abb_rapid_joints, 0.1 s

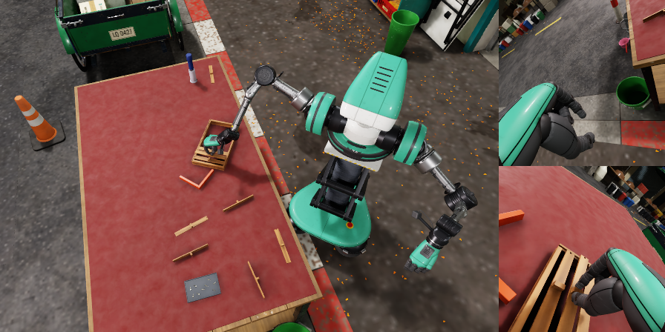R joints 26 115 -63 104 46 -46 117, 305 -695 51, 3 -12 -99, 16 -98 12, 0, tips 15 37 125, 16 55 126, 6 45 65, -10 42 58, -22 41 52. L joints 54 61 -15 103 70 -88 7, 541 350 262, 0 -1 -100, -96 26 0, 14, tips 15 -26 124, 15 -67 126, 7 -43 75, -10 -40 66, -21 -39 59. Torso joints 205. Base. Camera 1203 36 1579, -50 -27 -83, -46 89 -2
T_ROB_R: MoveAbsJ [26.4,115.4,-62.6,104.5,45.9,-45.8,116.8], vmax, fine, tool0;
T_ROB_R: g_MoveTo 0.0;
T_ROB_R: Set_thumb [14.6,36.8,124.7];
T_ROB_R: Set_index [16.0,55.2,126.0];
T_ROB_R: Set_middle [6.3,44.7,64.6];
T_ROB_R: Set_ring [-9.7,42.0,57.7];
T_ROB_R: Set_little [-21.6,41.2,52.2];
T_ROB_L: MoveAbsJ [53.7,61.4,-14.7,103.4,69.9,-88.3,6.8], vmax, fine, tool0;
T_ROB_L: g_MoveTo 14.2;
T_ROB_L: Set_thumb [15.3,-26.0,123.9];
T_ROB_L: Set_index [15.4,-67.0,125.7];
T_ROB_L: Set_middle [6.5,-43.4,74.5];
T_ROB_L: Set_ring [-9.9,-40.0,66.1];
T_ROB_L: Set_little [-21.1,-38.8,59.2];
Set_torso [205.4];
Set_base [0.0,0.0,0.0];

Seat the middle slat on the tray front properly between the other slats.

T_ROB_R: MoveAbsJ [26.3,115.0,-62.6,104.4,45.5,-46.0,117.2], vmax, fine, tool0;
T_ROB_R: Set_thumb [15.6,44.9,122.3];
T_ROB_R: Set_index [16.9,47.3,123.5];
T_ROB_R: Set_middle [6.3,44.6,64.4];
T_ROB_R: Set_ring [-9.8,41.4,58.4];
T_ROB_R: Set_little [-20.9,40.5,53.0];
T_ROB_L: Set_thumb [15.4,-25.8,123.9];
T_ROB_L: Set_index [15.5,-66.8,125.0];
T_ROB_L: Set_middle [6.5,-43.3,74.5];
T_ROB_L: Set_ring [-9.9,-40.0,65.6];
T_ROB_L: Set_little [-20.9,-38.7,59.2];
